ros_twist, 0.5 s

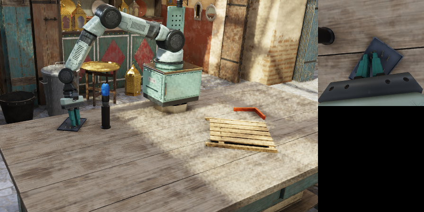R 6 -558 20, 26 2 -97, 9 -100 0, 13. Camera 1391 -1048 645, -77 54 -35, 56 83 4

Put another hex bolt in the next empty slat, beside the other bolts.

twist: {linear: {x: -0.022, y: -0.004, z: 0.039}, angular: {x: 0.04, y: -0.48, z: 0.00}}
gripper: {position: 0.036}
